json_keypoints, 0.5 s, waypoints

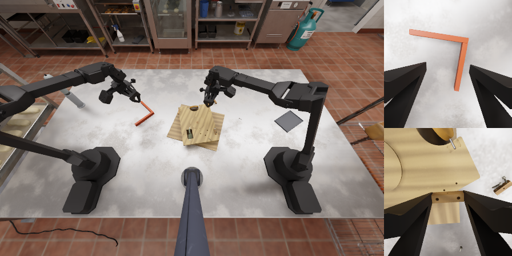R 388 -98 853, 0 -1 -100, 95 -32 0, 33. L 378 300 901, 14 -11 -98, -64 -77 0, 48. Head 0 60. Camera -93 0 1412, 50 0 -87, 0 -100 0
{"right": {"points": [388.1, -96.8, 972.8, 363.0, -89.0, 852.7, 413.6, -106.1, 852.9]}, "left": {"points": [361.7, 313.8, 1019.3, 356.7, 273.6, 901.2, 400.2, 326.3, 901.2]}, "head": [0.001, 1.046]}

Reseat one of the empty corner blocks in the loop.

{"right": {"points": [387.5, -98.8, 974.8, 366.5, -98.4, 854.6, 410.0, -100.7, 854.9]}, "left": {"points": [361.8, 313.9, 1019.2, 356.5, 273.7, 901.2, 399.9, 326.5, 901.1]}, "head": [-0.010, 1.048]}
